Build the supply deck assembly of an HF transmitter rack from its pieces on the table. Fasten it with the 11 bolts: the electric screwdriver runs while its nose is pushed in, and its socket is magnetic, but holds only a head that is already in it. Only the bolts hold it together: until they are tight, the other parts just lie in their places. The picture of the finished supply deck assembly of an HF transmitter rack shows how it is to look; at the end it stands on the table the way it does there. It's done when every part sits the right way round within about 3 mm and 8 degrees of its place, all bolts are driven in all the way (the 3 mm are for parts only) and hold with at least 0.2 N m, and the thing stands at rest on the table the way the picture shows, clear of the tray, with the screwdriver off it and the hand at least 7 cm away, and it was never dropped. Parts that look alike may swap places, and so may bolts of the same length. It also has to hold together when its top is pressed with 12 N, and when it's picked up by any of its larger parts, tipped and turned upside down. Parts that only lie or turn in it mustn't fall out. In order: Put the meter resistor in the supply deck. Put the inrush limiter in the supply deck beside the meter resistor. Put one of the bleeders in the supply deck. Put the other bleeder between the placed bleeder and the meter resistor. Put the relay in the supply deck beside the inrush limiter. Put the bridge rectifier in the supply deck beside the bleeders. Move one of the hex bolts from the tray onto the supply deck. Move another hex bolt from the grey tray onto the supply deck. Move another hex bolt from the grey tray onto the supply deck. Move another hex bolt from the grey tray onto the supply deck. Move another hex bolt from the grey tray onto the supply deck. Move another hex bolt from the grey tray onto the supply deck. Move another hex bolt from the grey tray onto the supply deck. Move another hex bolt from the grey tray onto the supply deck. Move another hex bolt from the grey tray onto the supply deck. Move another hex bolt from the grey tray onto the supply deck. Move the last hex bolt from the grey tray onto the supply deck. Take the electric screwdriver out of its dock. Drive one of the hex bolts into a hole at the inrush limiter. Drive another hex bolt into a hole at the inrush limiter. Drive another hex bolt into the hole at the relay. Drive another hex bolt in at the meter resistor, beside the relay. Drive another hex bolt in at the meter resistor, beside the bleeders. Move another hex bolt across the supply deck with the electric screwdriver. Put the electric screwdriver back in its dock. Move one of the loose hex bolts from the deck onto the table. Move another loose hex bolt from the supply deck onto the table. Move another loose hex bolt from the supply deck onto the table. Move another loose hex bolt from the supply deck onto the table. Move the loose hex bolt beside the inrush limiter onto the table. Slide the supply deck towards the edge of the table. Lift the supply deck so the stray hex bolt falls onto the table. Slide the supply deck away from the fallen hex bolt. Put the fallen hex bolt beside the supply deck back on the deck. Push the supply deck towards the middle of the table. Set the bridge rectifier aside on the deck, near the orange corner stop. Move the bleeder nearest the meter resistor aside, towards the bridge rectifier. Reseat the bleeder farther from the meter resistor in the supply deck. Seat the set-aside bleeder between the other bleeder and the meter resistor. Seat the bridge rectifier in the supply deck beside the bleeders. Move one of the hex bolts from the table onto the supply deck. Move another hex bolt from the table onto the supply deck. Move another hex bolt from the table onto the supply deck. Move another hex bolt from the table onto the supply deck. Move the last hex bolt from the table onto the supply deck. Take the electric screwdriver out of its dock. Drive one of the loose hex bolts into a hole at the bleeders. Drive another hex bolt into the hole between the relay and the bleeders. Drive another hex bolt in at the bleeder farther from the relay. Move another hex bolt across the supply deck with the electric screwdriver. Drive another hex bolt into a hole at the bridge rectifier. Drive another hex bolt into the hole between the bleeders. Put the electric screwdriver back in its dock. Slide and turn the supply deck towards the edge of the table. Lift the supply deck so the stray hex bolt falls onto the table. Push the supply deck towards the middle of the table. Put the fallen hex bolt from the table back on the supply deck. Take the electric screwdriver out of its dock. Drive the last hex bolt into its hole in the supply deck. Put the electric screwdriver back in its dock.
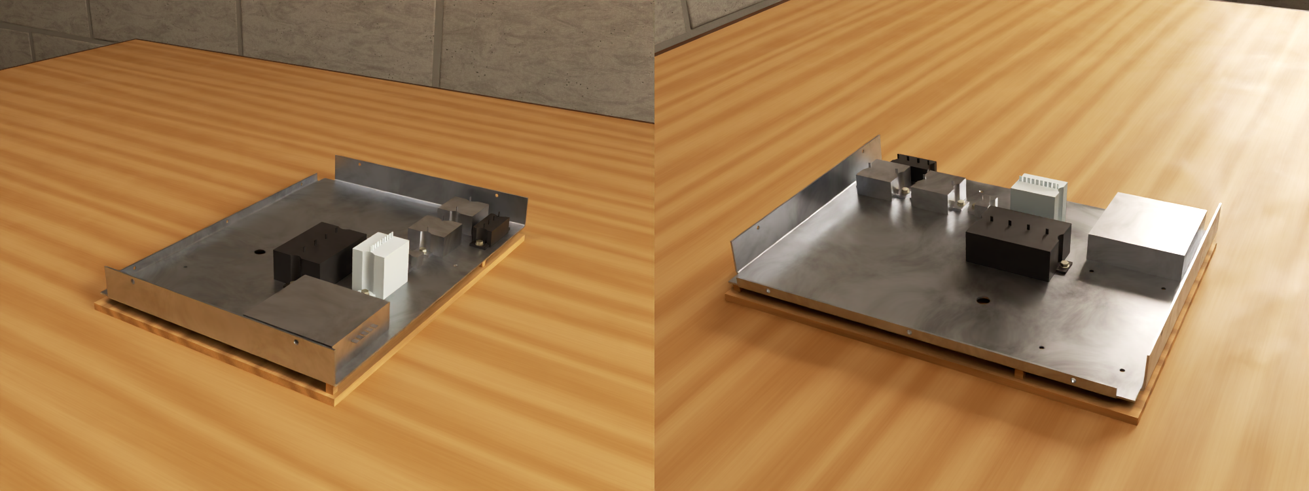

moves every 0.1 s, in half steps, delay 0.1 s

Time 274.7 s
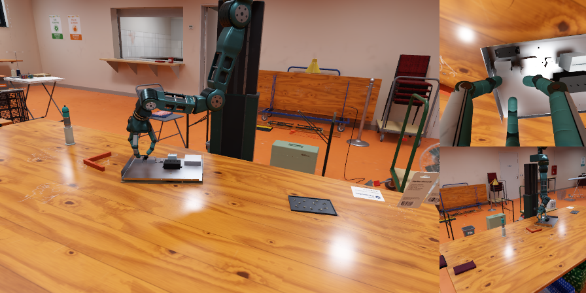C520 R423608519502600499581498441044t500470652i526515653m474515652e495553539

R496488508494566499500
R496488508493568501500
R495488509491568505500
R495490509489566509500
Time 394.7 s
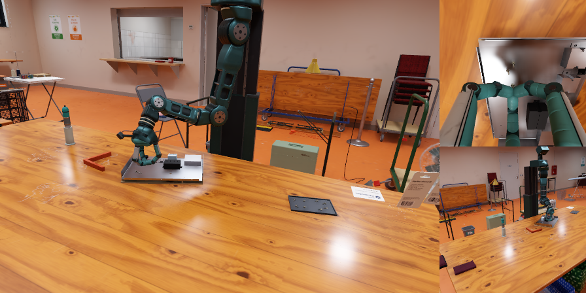C520 R434614498500600500546500589000t500492636i508504636m494504636e500570541

R501504502
R503508500
R503516500
R503524500
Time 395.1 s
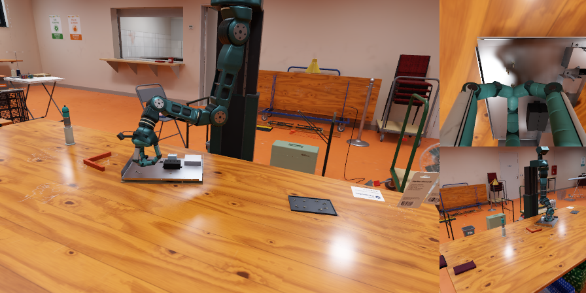C520 R434615498500600500546500589000t500492636i508504636m494504636e500570542

R501530502
R501530502
R501524502
R501516502
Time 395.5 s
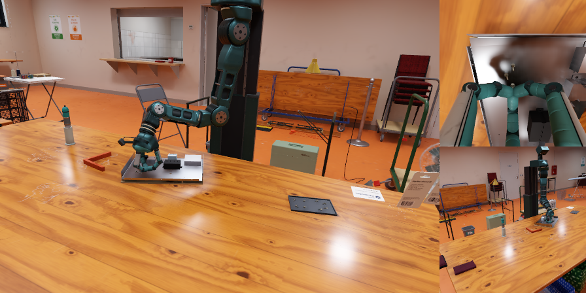C520 R434621498500600500546500589000t500492636i508504636m494504636e501571542

R501510502
hold
R500502500t500501499i497498498m502499498
R500502500t500497500i501500499m498501500
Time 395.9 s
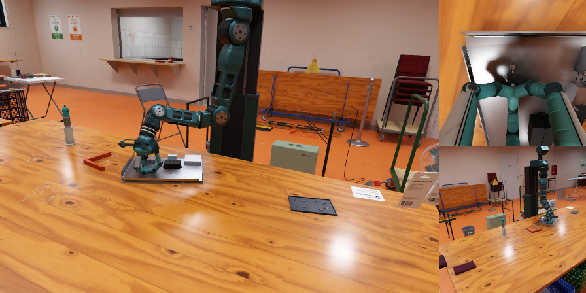C520 R435623498500600500546500589000t500492636i508504636m494504636e502571542

Rt500493500i505503500m494504500
Rt500493501i506504501m493504501
Rt500494501i505503501
hold
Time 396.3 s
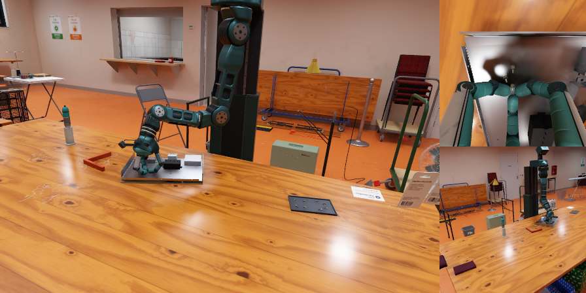C520 R435623498500600500546500589011t500486636i512507636m488507636e502571542

hold
Ri502501500
Rt500499501
Ri501501501
hold
Ri499500501
Ri499500500
hold
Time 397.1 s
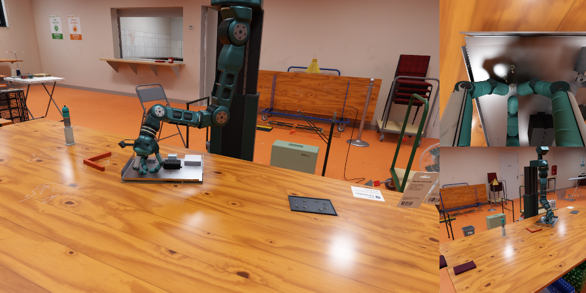C520 R435623498500600500546500589016t500484636i514508637m487508636e502571542

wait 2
Rt500500501
R500500500
R499496498
R499488498
R499476498
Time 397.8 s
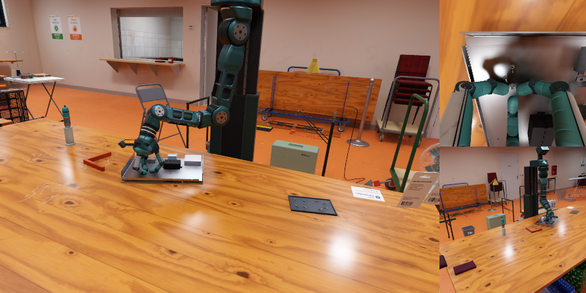C520 R435623498500600500546500589015t500484637i514508636m486508636e502571542

R502466499t500501499
R503456500500498500500
R512450498500494500500
R526452494500490500500
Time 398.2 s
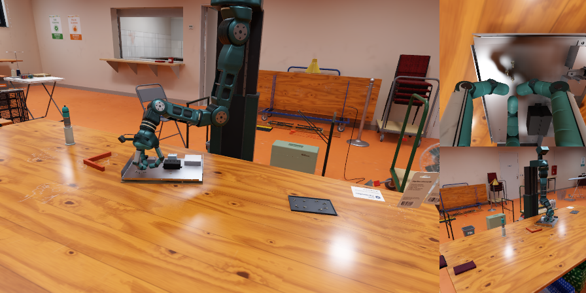C520 R435616498500600500545500589015t500484637i514508636m486508636e501571542

R545464489500482500500
R564476483500474500500
R579488479502468499500
R590494474500462497500
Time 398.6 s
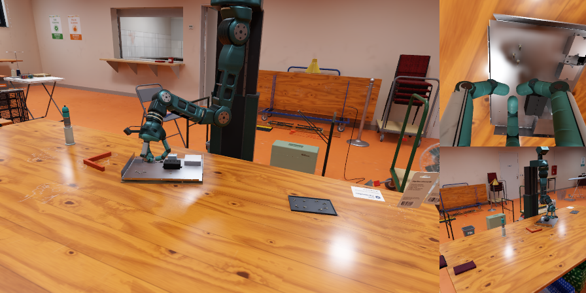C520 R443608496499600500534500594015t500484636i514508636m486508636e505571543

R599496472499460498500
R603500474499460498500
R603504474500460497500
R602504472500460497500
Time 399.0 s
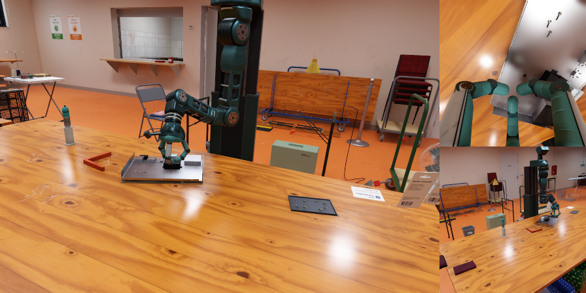C520 R464607490499600500506500600015t500484636i514508636m486508636e513572547

R599504469499460498500
R601504468499458498500
R604504468499458498500
R605502470499460498500
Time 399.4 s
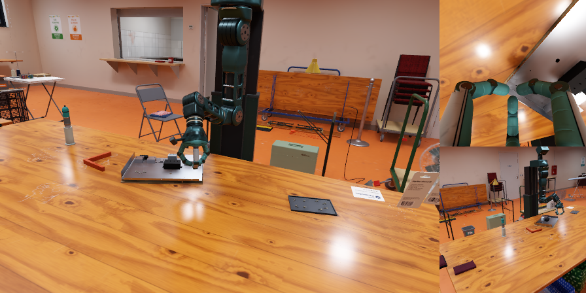C520 R485608484499600500477500597015t500484636i514508636m486508636e517572552

R603502471499460498500
R599504472500460497500
R598506471500460497500
R598506468500460497500
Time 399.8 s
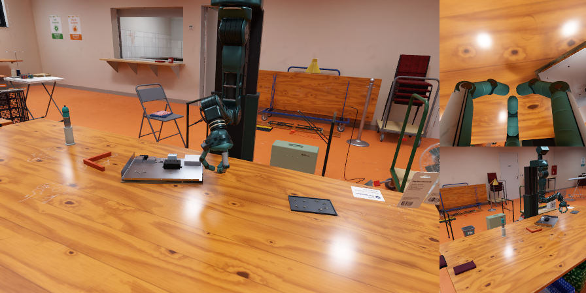C520 R507608478499600500449500586015t500484636i514508636m486508636e516572553

R598504465499460498500
R598502465499460498500
R601500468500460497500
R602500470500460497500
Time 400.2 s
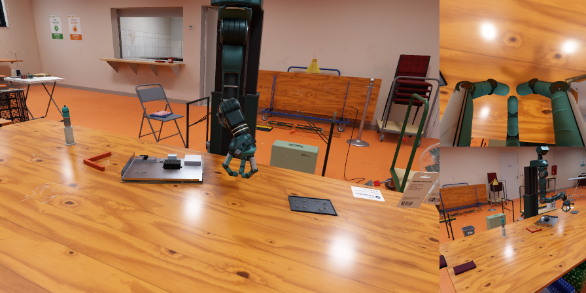C520 R528609472499600500426499567015t500484636i514508636m486508636e515572546

R603502471499460498500
R605502473499460498500
R605502470500460497500
R603500464500460497500
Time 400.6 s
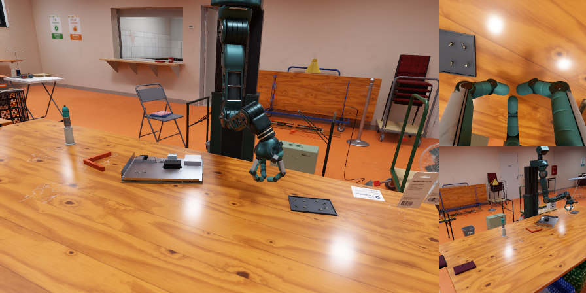C520 R549610466499600500410499543015t500484636i514508636m486508636e518571535

R599498462500460497500
R601498465500458497500
R601500468499460498500
R601500468499462498500
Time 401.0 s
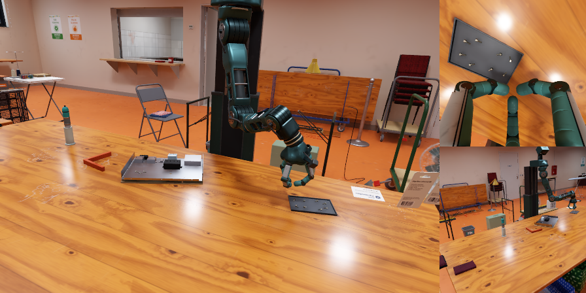C520 R571610459499600500401499514015t500484636i514508636m486508636e528566520

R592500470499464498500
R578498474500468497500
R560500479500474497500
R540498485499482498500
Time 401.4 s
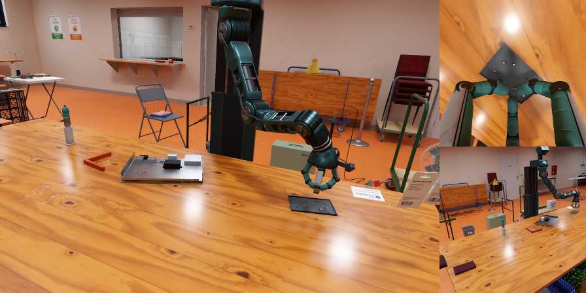C520 R590610453499600500401499488015t500484636i514508636m486508636e539557507

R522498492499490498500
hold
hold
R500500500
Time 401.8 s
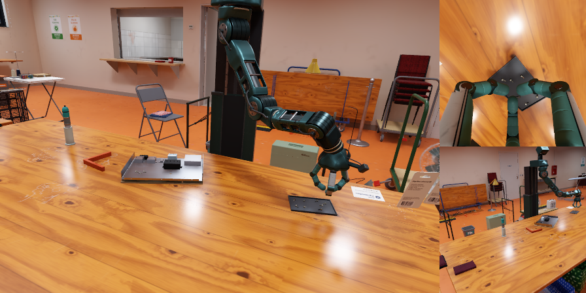C520 R596610451500600500402500479015t500484636i514508636m486508636e544552503

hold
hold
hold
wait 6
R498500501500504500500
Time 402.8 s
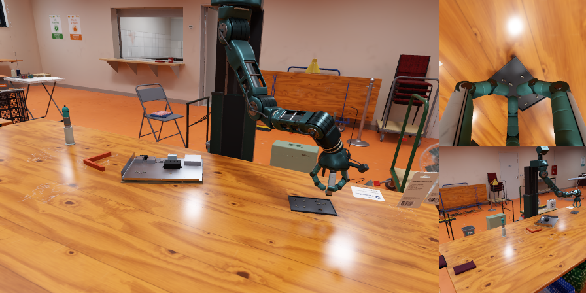C520 R596610451501600500402500479015t500484636i514508636m486508636e544553503

R494500505500510500500
R488500510500520500500
R482498515500530500500
R475498520500544500500
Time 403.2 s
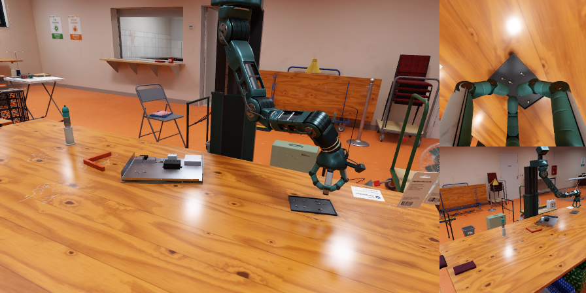C520 R594610452501600500401500489015t500484636i514508636m486508636e542555505

R471498524500554500500
R469500528500560500500
R467500530500560500500
R471500527500554500500
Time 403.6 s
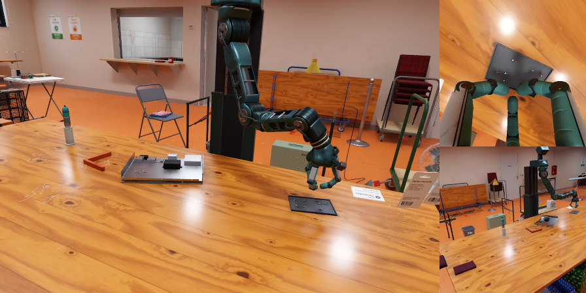C520 R588610457501600500404501528015t500484636i514508636m486508636e536562515

R477500522500546503500
R483502517500532503500
R486502512500522500500
R491500505500512500500
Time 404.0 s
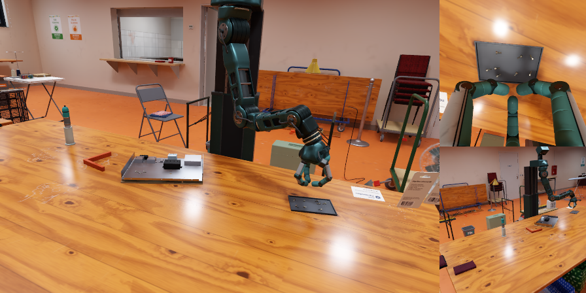C520 R584610461500600499417500555015t500484636i514508636m486508636e532566524

hold
R500500500
hold
hold
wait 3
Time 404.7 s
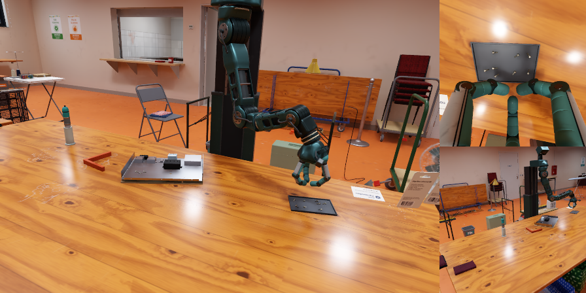C520 R583610462500600499419500558015t500484636i514508636m486508636e531567525

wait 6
R498506501
R498514501503500500500
R497522500506502501500
R497528497507502499500
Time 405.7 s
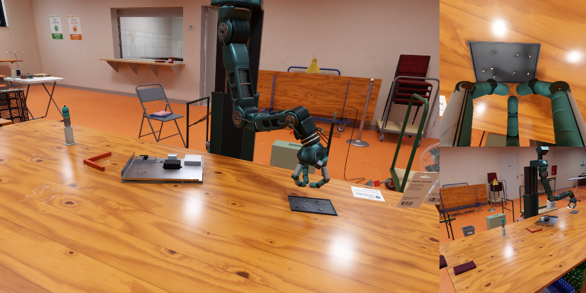C520 R583612462500600501419499558015t500484636i514508636m486508636e531567525

R499540498507502499500
R500546500506502498500
R498542501504502499500
R497534503
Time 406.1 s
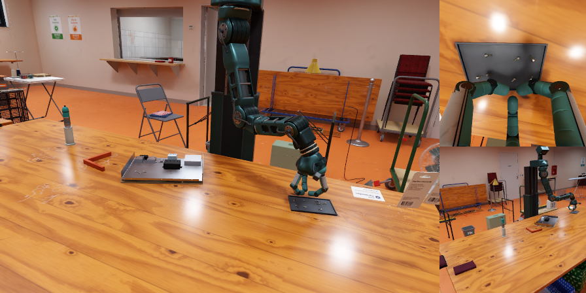C520 R582620462501600506420497559015t500484636i514508636m486508636e531567524

R498524501
R498518501
R500512500
R501510502
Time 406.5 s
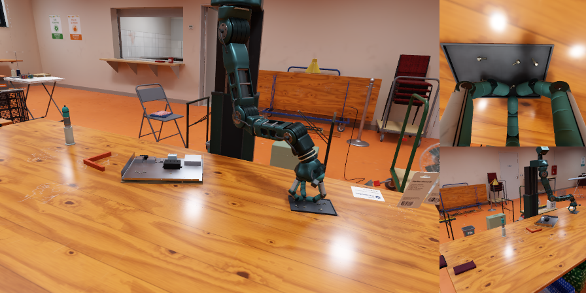C520 R582625462500600506420497560015t500484636i514508636m486508636e531567524

R501506502
Rt500503500i498499500m502499501
R500506500t500505500i496498500m503498501
R499506498500498500500t500505500i496498500
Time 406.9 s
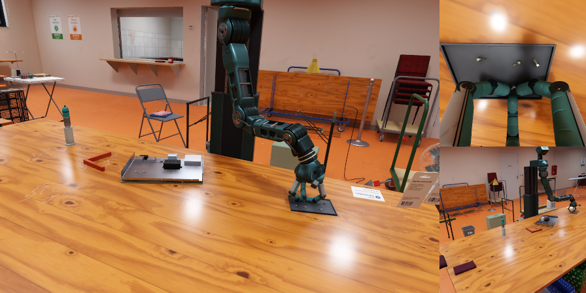C520 R582625462501600506420497560012t500486636i513507636m488507635e531567524

Rt500505500i496497500m503498502
R498506501501498502500t500504500i496498500
R500504503501496502500t500505500i496498500m503498501
Rt500504500i496498500m503498501
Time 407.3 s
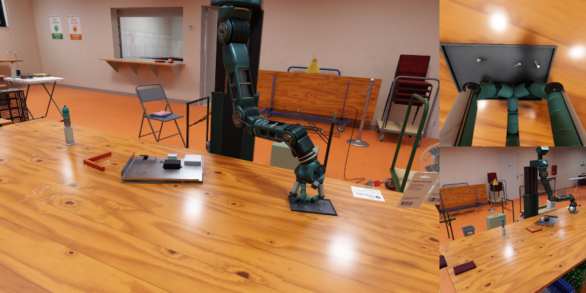C520 R582626462501600506419497558001t500492636i508505636m493504636e531566524

Rt500500499i499499499m500500501
Rt500502498i496498497m502499498
Rt500503497i495497496m504498497
hold
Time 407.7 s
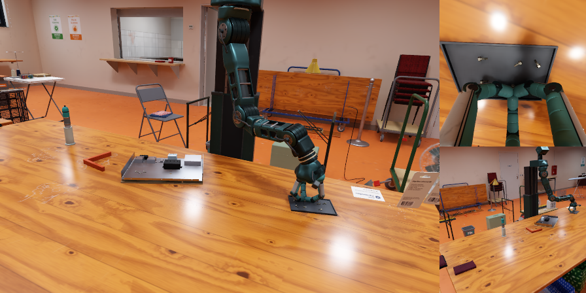C520 R582626462500600506418497558000t500492637i508504637m493504636e531566523

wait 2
R498504501
R498502501
R498498501
R498488501500500500500t500504498
